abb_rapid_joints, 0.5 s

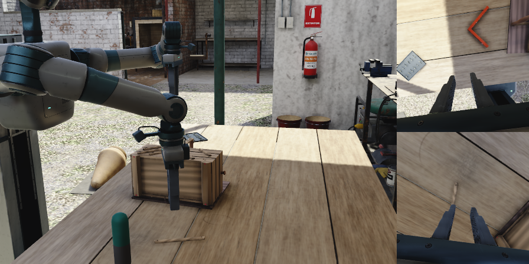R joints 104 44 -121 89 -79 69 18, 658 -334 860, 0 0 -100, -38 92 0, 36. L joints 86 60 -62 124 -77 111 -114, 468 324 1037, 0 0 -100, 0 -100 0, 36. Torso joints 657. Base. Camera 962 -1292 1329, -23 94 -26, 97 23 -2
T_ROB_R: MoveAbsJ [104.0,44.0,-121.1,89.4,-78.9,68.9,18.1], vmax, fine, tool0;
T_ROB_R: g_MoveTo 35.8;
T_ROB_L: MoveAbsJ [86.0,60.1,-62.3,124.4,-77.3,110.6,-113.7], vmax, fine, tool0;
T_ROB_L: g_MoveTo 35.8;
Set_torso [656.7];
Set_base [0.0,0.0,0.0];

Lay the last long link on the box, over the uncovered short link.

T_ROB_R: MoveAbsJ [98.2,43.3,-122.9,82.5,-80.0,63.7,14.7], vmax, fine, tool0;
T_ROB_L: MoveAbsJ [86.3,60.0,-62.2,124.4,-77.0,110.9,-113.6], vmax, fine, tool0;
Set_torso [653.9];
Set_base [0.0,-0.1,0.0];
